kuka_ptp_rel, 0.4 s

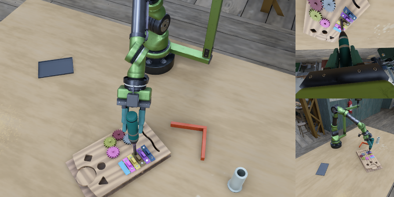R joints 13 13 31 111 -20 28 1, 469 132 194, 54 18 -82, -30 95 1, 37. Camera 936 397 993, -57 -26 -78, -42 91 0

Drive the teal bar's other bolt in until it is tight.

GRIP(0.2)
